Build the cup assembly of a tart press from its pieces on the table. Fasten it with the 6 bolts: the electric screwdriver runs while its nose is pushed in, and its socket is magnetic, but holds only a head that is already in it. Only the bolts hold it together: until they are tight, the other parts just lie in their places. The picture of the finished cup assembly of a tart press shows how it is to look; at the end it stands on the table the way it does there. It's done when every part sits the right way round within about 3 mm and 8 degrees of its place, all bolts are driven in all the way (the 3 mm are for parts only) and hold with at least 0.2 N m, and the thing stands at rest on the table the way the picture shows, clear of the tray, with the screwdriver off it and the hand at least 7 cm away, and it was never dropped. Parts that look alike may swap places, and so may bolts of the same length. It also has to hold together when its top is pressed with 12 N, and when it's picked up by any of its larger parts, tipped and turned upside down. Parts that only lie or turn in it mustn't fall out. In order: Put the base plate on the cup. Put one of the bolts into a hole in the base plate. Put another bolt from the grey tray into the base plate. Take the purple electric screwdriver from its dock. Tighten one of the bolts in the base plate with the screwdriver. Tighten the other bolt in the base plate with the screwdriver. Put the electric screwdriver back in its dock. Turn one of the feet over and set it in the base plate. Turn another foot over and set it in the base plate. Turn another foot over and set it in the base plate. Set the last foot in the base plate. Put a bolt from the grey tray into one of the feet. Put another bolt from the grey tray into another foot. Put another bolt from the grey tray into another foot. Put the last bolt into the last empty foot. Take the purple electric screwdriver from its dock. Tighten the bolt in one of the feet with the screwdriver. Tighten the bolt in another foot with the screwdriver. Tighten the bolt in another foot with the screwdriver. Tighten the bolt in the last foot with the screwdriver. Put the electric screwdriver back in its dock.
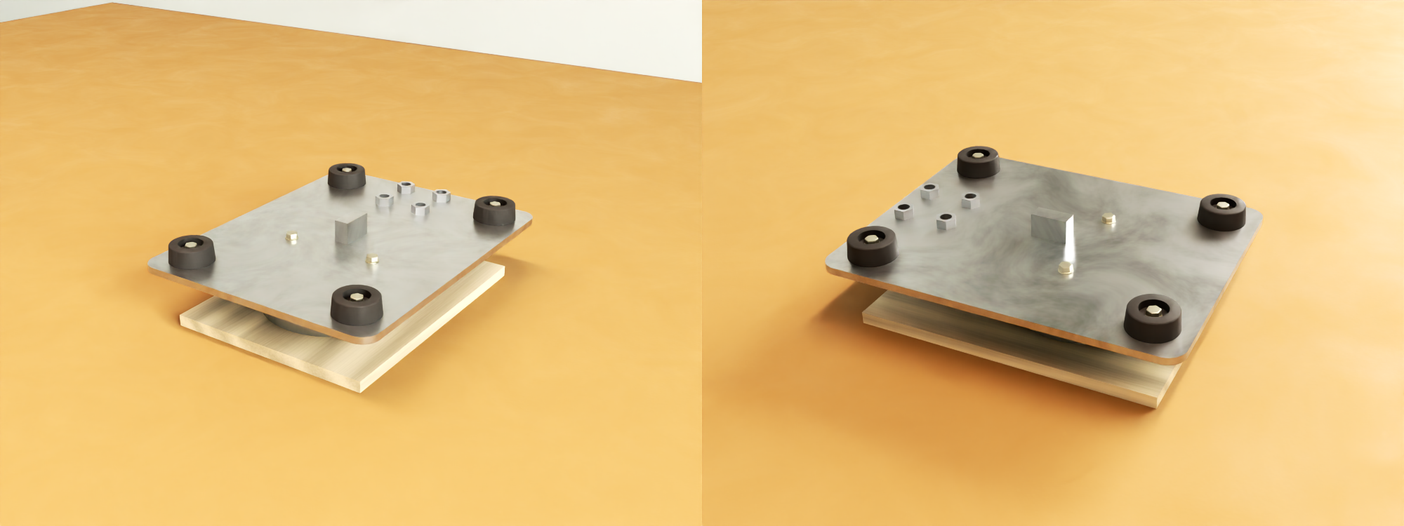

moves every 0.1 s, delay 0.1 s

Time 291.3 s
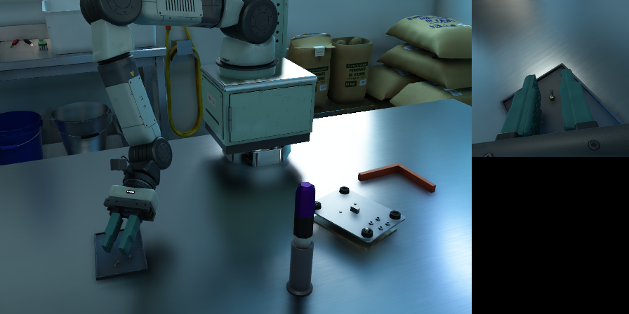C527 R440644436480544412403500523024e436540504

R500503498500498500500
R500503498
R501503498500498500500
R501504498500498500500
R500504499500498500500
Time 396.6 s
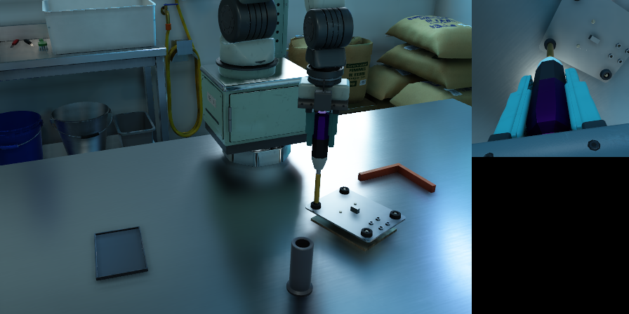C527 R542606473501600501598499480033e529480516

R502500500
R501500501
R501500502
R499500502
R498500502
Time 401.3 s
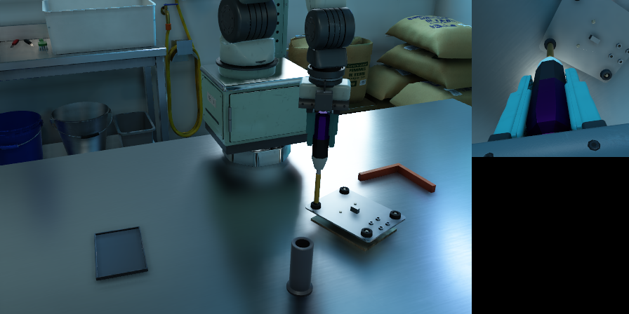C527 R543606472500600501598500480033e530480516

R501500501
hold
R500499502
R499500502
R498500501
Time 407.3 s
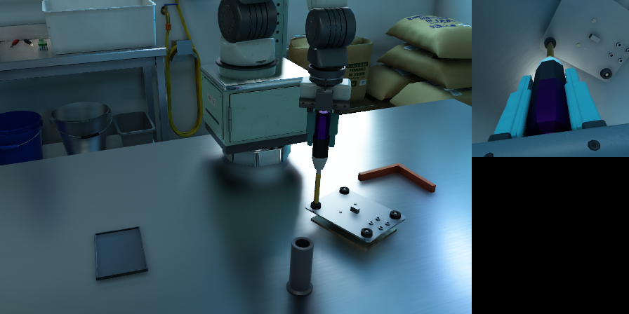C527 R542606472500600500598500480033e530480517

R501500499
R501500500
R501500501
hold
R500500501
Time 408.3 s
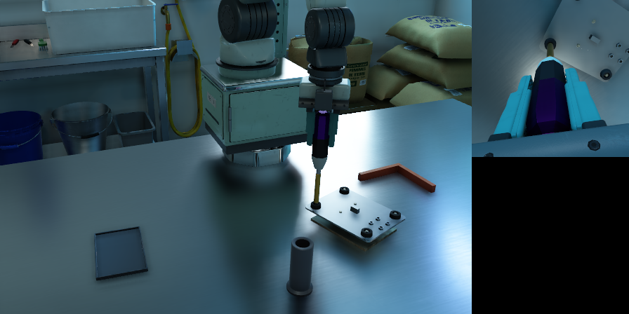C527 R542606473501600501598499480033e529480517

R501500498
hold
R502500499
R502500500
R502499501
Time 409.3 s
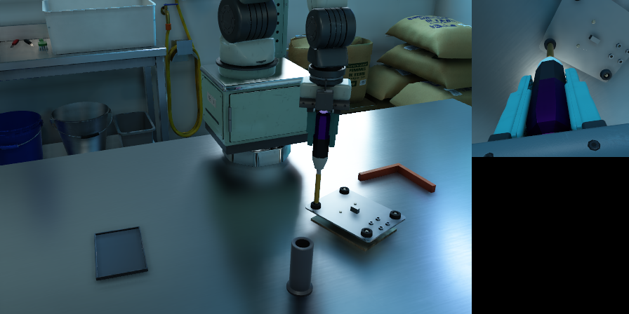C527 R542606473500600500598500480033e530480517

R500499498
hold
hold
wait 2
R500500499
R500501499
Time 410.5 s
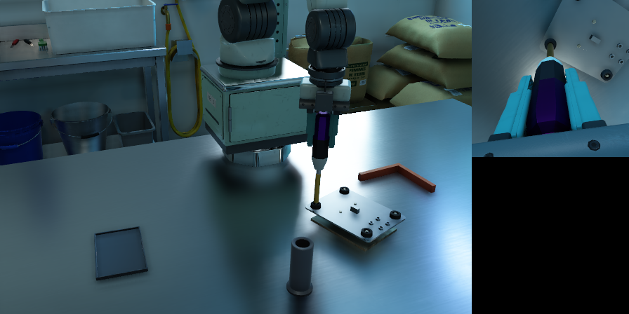C527 R542606472500600501598500480033e530480516

hold
R500503499
hold
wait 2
R500503500
hold
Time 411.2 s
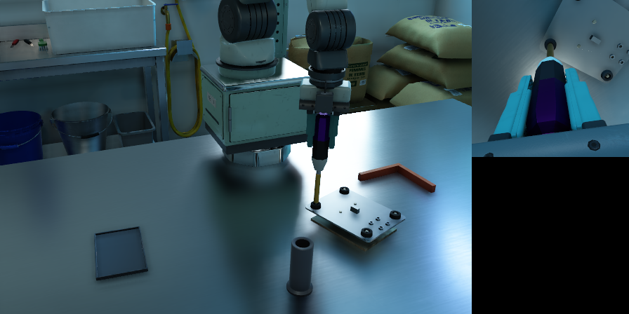C527 R542607472500600501598500480033e530480516

hold
R500503499
hold
hold
hold
hold
R500503499
hold
hold
hold
hold
hold
hold
hold
hold
R500504499
hold
R500503499
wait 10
R500500499
R500495499
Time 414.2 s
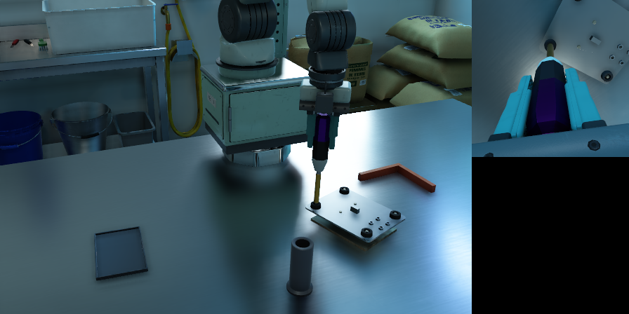C527 R543607472500600502598500480033e530480516

R500494499
hold
R500498501
hold
hold
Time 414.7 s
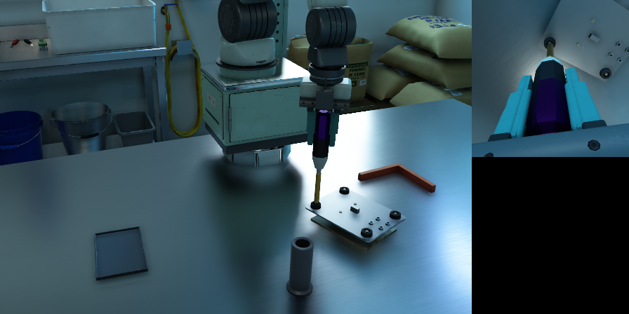C527 R543605472500600500598500480033e530480517

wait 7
R499500499
hold
R499500500
R500500500
R500501500
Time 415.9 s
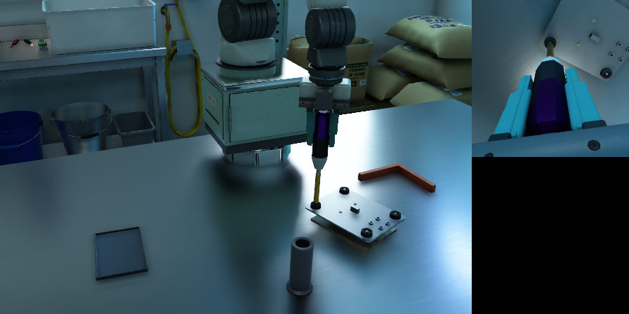C527 R542606472500600500598500480033e530480517

hold
R499501500
R499500499
R500500499
R501500499
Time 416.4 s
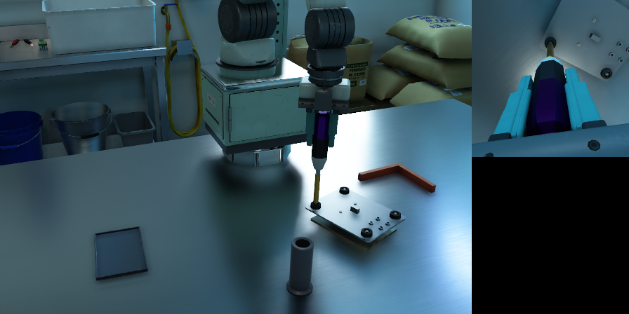C527 R542606472500600501598500480032e530480517

R502500500
hold
R501500501
R500500502
R499500502
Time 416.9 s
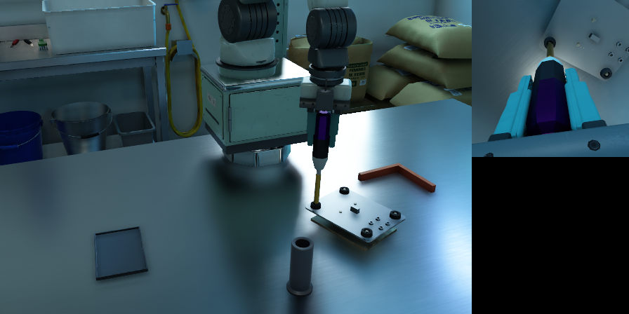C527 R543606472500600500598500480032e530480517

hold
R498499500
R498500499
R498500498
R500500497
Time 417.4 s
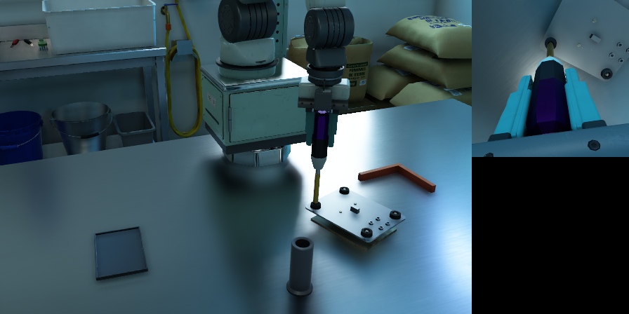C527 R542606472501600500598499480032e529480517

R501500498
R502500499
R503500500
R503500501
R501500502
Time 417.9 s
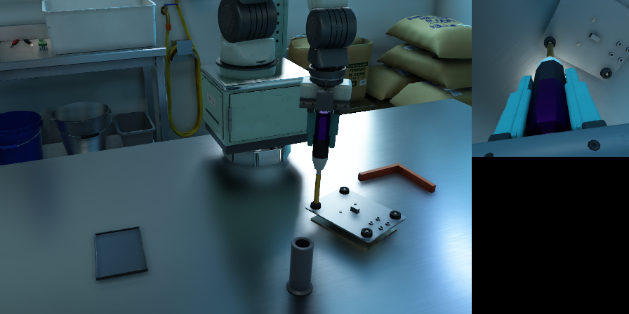C527 R543606472500600500598500480032e530480517

R500500503
R499500502
hold
R499500499
R499500498
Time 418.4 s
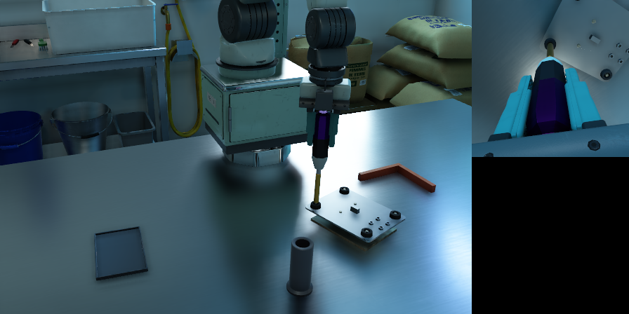C527 R542606473500600500598500480032e530480517

hold
hold
hold
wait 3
R500502499
R500503499
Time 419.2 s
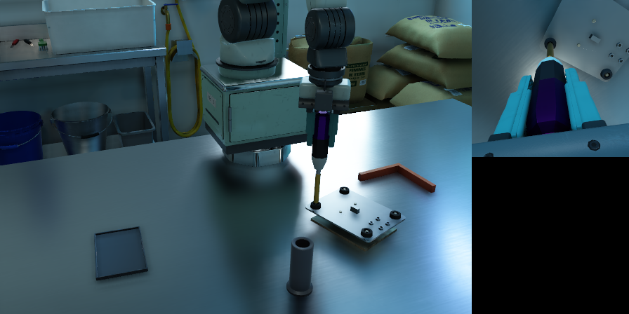C527 R542606472500600501598500480032e530480516

hold
R500503500
hold
hold
hold
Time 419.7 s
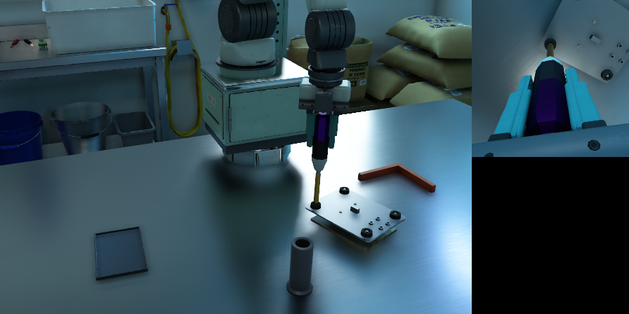C527 R542606472500600501598500480032e530480516

R500503499
hold
hold
R500503500
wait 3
R500503499
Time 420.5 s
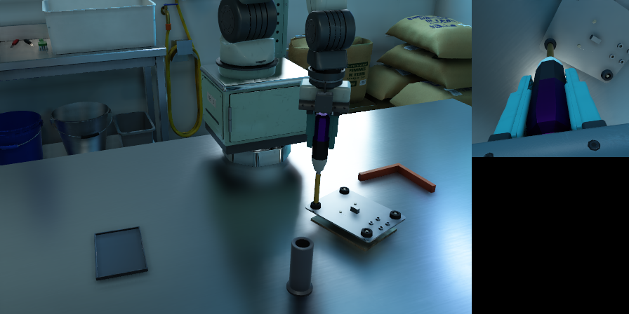C527 R542607472500600501598500480032e530480516

hold
hold
R500503500
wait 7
R500499499
R500495499
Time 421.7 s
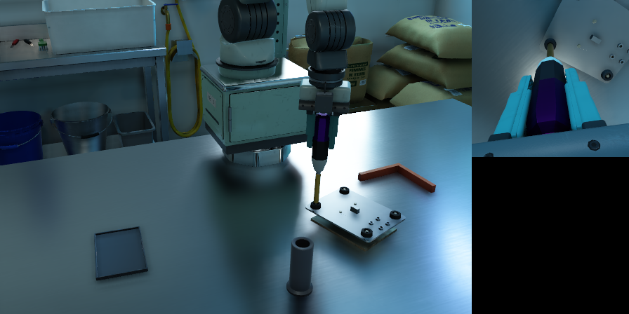C527 R542606472500600501598500480032e530480516

R500495500
R500498500
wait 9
R499500499
hold
R500500500
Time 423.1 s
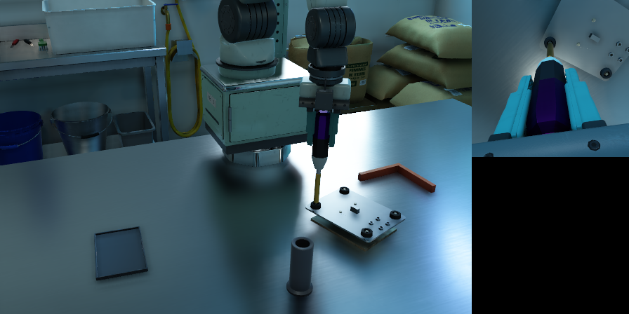C527 R542606472500600500598500480032e530480517

R500500500
R500501500
hold
R500500499
hold
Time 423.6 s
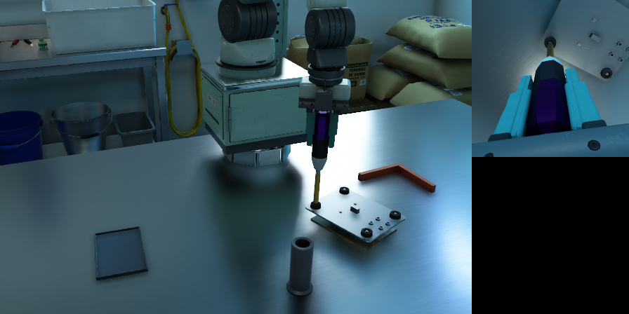C527 R542606472500600501598500480032e530480517

hold
R501500500
hold
R501500501
R500500502
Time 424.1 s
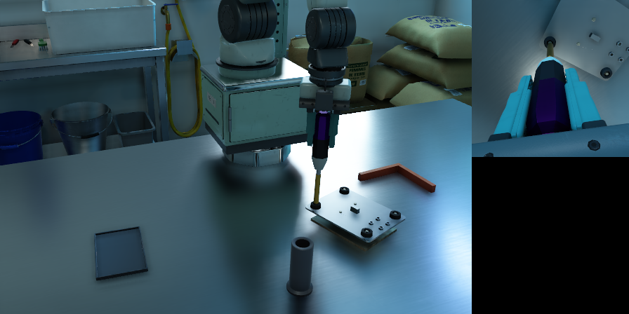C527 R542606472500600500598500480032e530480517

hold
R499499501
R498500500
R498500499
R498500498
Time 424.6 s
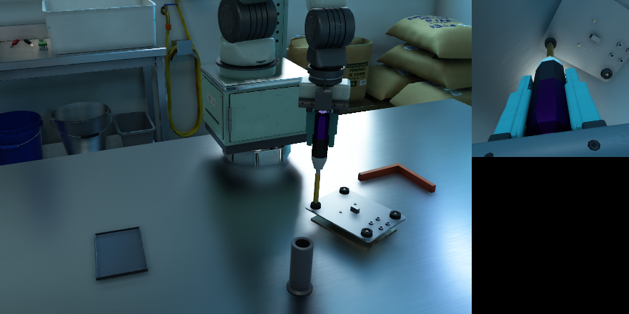C527 R542606472501600500598500480032e529480517

R500500497
R501500498
R502500499
R503500500
R503500501
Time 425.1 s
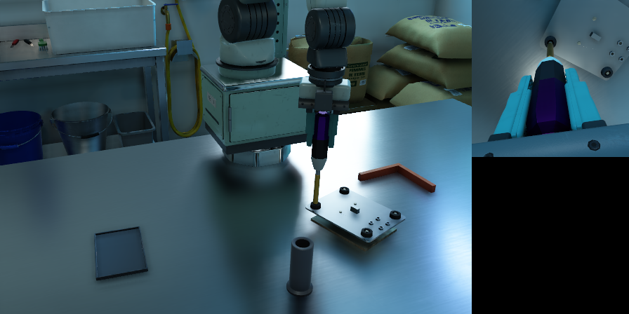C527 R542606472500600500598500480032e530480516

R501500502
R500500503
R498500503
R498500502
R497500500
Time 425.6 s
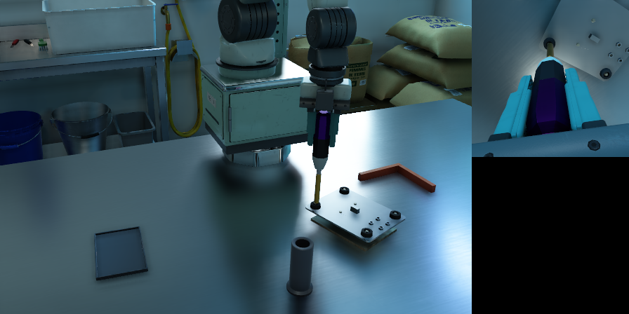C527 R542606473500600500598500480032e530480517

R497499498
R499499497
R501500498
hold
R501500500
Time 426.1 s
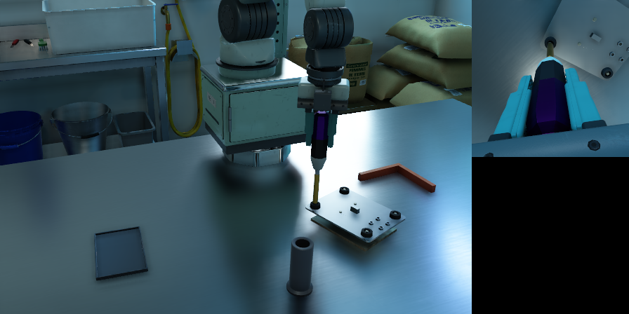C527 R542606472500600500598500480032e529480517

hold
hold
hold
R500501500
hold
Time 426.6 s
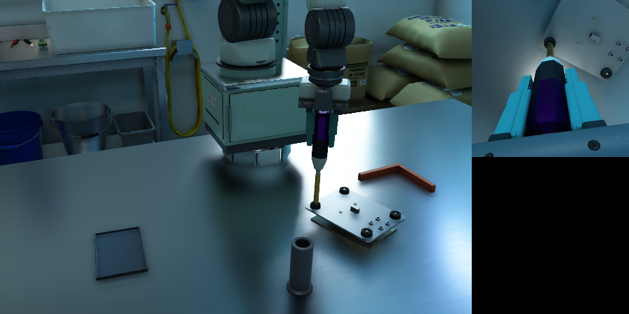C527 R542606472500600500598500480032e530480517

R500503500
hold
hold
R500502500
R500503500
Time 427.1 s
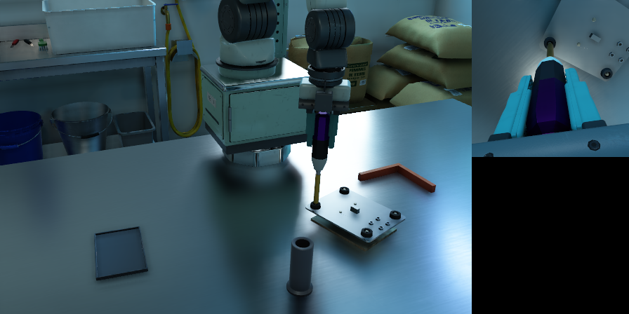C527 R542606472500600500598500480032e530480516

hold
R500503500
hold
R501503500
hold
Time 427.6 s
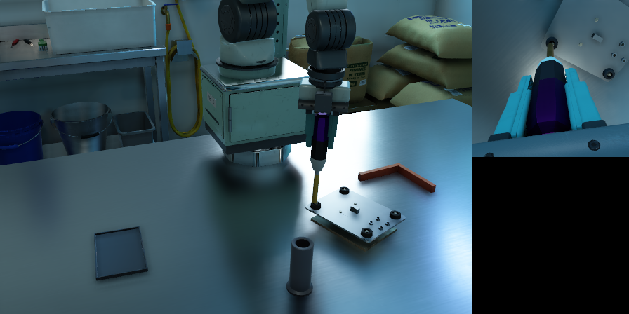C527 R542607472499600502598501480032e530480516

R501503499
hold
hold
hold
hold
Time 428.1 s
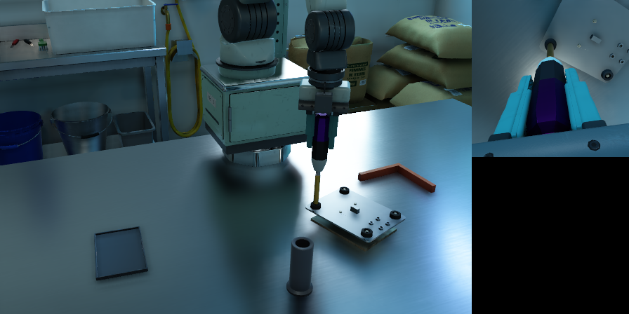C527 R542607472500600501598500480032e530481516

R500503499
hold
hold
hold
R500503500
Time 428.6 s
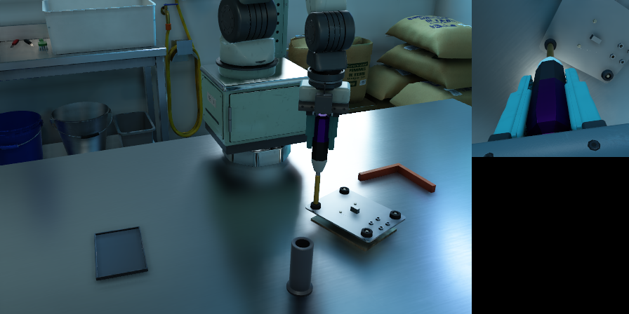C527 R542607472500600501598500480032e530481515

hold
hold
R500502499
hold
hold
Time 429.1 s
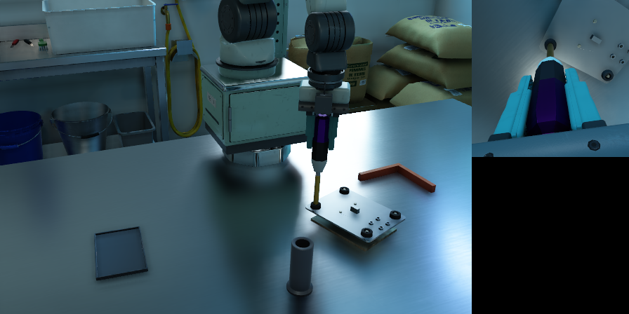C527 R542607472500600501598500480032e530481515

hold
R500503500
hold
R500503499
R500503499
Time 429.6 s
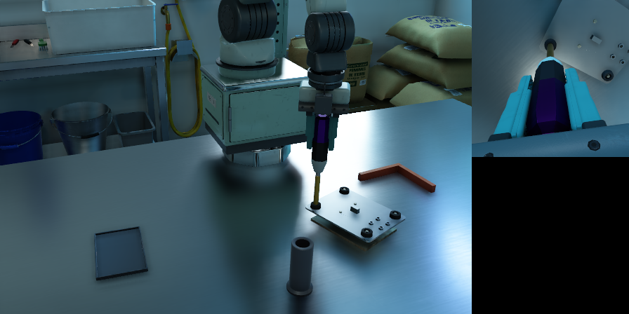C527 R542608472500600501598500480032e530481515

hold
hold
hold
R500503500
hold
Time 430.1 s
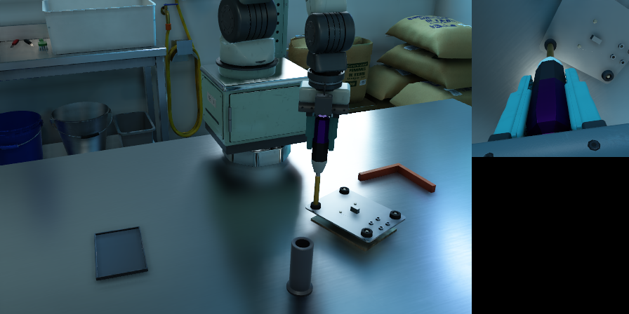C527 R542608472500600501598500480032e530481515

R500503499
R500503499
hold
hold
hold
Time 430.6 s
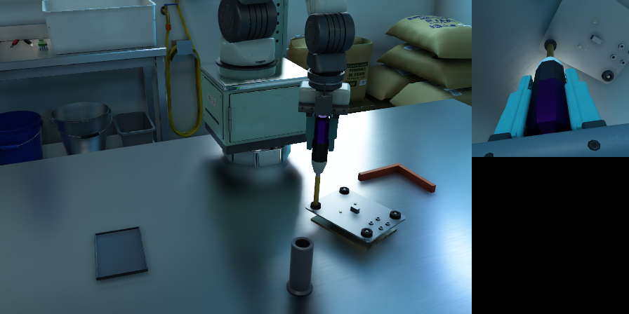C527 R542608472500600501598500480032e530481515

R500503500
hold
hold
R500503499
hold
